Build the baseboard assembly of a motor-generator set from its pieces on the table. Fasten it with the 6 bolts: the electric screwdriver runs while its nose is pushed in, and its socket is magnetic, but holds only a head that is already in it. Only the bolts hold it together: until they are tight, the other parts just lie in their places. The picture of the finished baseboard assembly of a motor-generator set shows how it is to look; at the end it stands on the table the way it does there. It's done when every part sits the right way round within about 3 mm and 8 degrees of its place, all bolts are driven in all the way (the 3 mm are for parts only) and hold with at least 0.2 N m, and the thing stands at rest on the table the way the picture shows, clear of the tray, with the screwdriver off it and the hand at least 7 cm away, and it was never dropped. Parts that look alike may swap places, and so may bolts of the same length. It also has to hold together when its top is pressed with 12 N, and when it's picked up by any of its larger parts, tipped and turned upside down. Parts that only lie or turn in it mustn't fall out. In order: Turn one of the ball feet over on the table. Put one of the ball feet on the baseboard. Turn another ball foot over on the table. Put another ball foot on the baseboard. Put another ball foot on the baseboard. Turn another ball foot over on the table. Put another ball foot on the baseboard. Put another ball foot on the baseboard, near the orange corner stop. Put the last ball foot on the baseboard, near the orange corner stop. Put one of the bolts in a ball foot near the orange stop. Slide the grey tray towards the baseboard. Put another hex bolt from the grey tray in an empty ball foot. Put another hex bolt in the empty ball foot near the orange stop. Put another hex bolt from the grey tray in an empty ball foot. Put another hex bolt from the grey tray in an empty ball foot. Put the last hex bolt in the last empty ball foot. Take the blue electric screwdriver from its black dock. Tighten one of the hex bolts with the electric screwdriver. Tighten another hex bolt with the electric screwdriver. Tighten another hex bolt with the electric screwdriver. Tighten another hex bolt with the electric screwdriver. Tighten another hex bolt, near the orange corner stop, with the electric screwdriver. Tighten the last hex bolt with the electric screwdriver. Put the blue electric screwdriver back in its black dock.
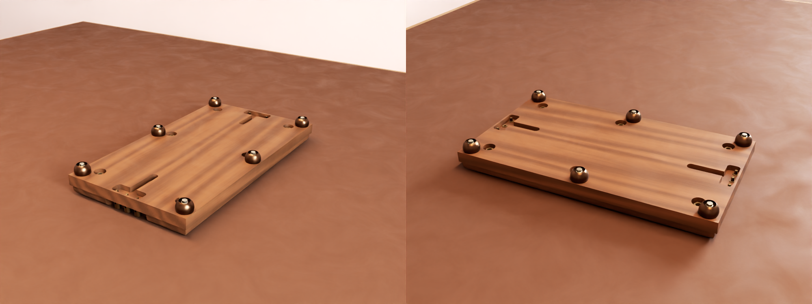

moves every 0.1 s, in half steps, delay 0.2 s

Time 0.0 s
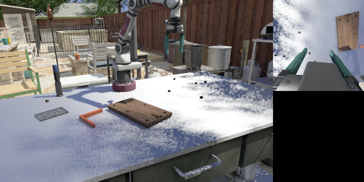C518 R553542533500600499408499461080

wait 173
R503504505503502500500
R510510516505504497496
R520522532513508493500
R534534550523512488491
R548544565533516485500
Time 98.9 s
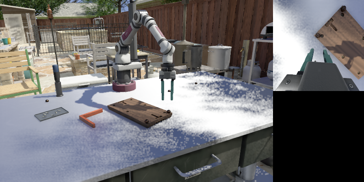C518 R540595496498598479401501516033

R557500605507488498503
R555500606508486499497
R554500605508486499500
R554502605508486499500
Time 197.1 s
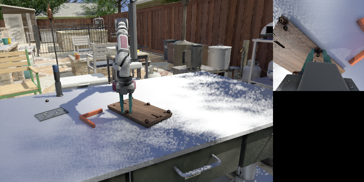C518 R487605481499600500402499518029

R488462506500502500500
R463452517500506500500
R436458531500512500504
R415476545500516500500
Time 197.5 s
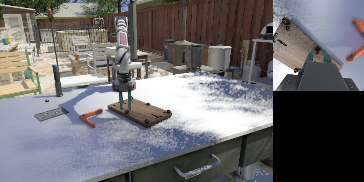C518 R484599483499600500402499520029

R402492552500520500500
R396498555502522501500
R395500557502522501500
R397500558502522501500
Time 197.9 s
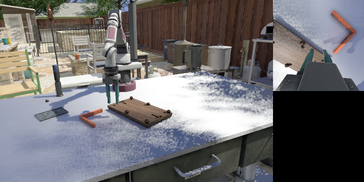C518 R465595492500600499406500533033

R397500558503524503500
R398500556503524503500
R396500555502524501500
R398500556502524501500
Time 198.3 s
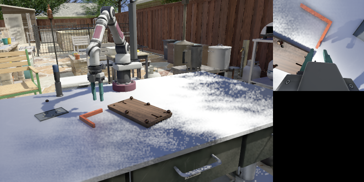C518 R444595504500600499412500548033

R398500556502526501504
R396500555502526504500
R395500554502524504500
R392502554500524503500
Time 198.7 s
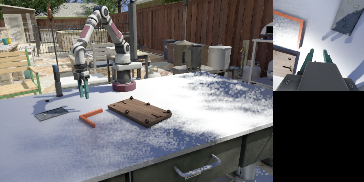C518 R426595513501600499421501561033

R395502554502524501500
R393502553502524501500
R392502554503524503500
R394502555502522504500
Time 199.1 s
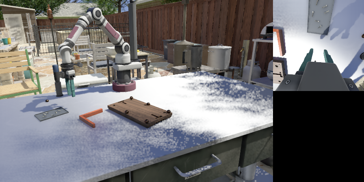C518 R402595525500600499434501575037

R395502557500522503500
R395502557500520503500
R395500557500520503500
R398500559502520501500
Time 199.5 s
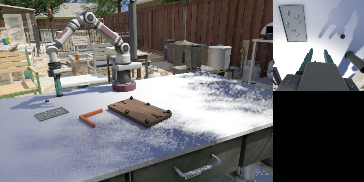C518 R380595537500600499446500584037

R409510555502518501500
R428532545500512503500
R450546529500508503500
R476546514
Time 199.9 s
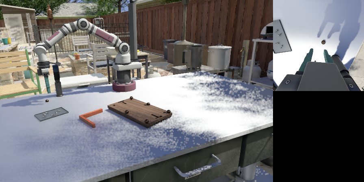C518 R364597546500600500455500589037

R492534504
R498518499
hold
hold
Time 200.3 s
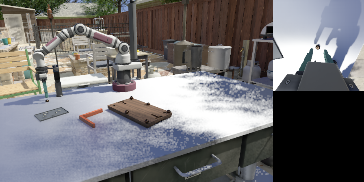C518 R359605549500600500458500591037

hold
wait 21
R500504500500500500497
R500512497
R498520496500500500506
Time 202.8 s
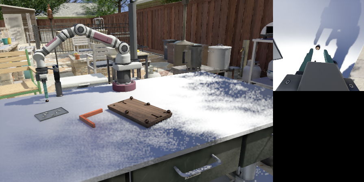C518 R359605549499600500458500591037

R498526496500500500506
R498526496
R500522497
R501514498
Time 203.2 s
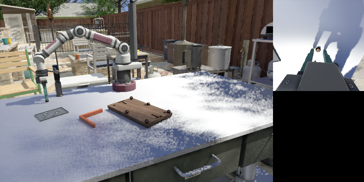C518 R359610548500600500457500591032

R500508500
R500502500
hold
R500500500500500500496
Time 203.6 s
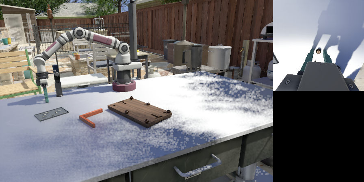C518 R359612548499600500458500591032

R500500500
hold
hold
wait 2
R500500500500500500496
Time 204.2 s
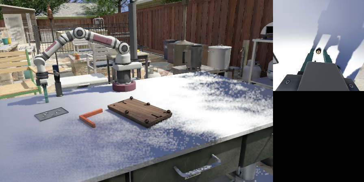C518 R359612548500600500457500591028

hold
R500500500500500500496
hold
R500500500500500500496
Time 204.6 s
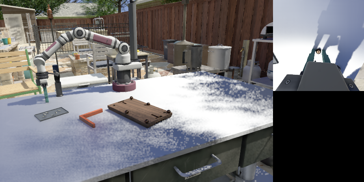C518 R359612548500600500457500591020

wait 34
R500492500
R500480500
R503456500
R508430496
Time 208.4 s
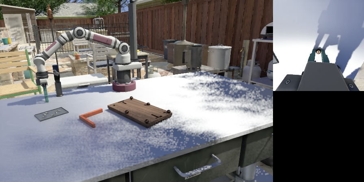C518 R359610548499600500457500591019

R528424487500498500500
R560442471500494500500
R584468460501492498500
R598488456501490498500
